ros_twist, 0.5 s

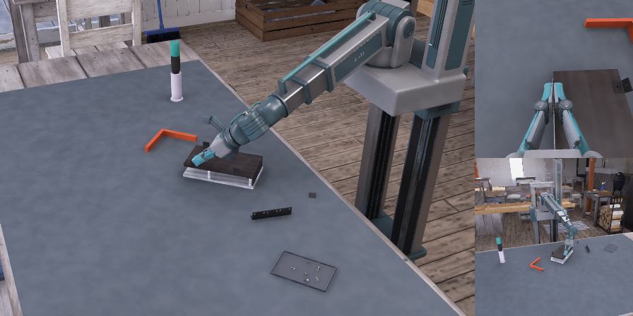R 711 23 70, 55 -50 -67, -67 -74 0, 1. Base. Camera 1324 1510 1097, -38 -75 -54, -90 44 2

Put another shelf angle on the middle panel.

twist: {linear: {x: 0.000, y: 0.000, z: 0.003}, angular: {x: -0.01, y: 0.00, z: 0.00}}
gripper: {position: 0.016}
cmd_vel: {linear: {x: 0.000, y: 0.000}, angular: {z: 0.000}}
